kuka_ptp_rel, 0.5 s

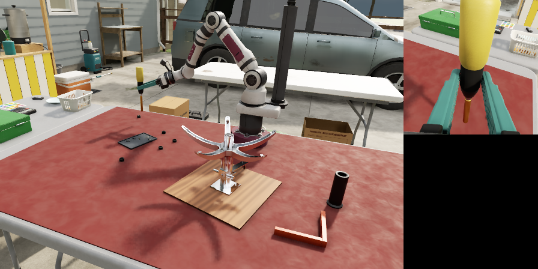R joints 101 37 117 124 58 2, 12 -561 189, 33 -88 -33, -94 -35 0, 29. Camera 1217 218 557, -86 -32 -40, -36 93 3

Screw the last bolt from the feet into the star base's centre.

PTP_REL {A1 1.75, A2 8.85, A3 -11.65, A4 0.86, A5 -3.12, A6 2.97}
GRIP(0.0)
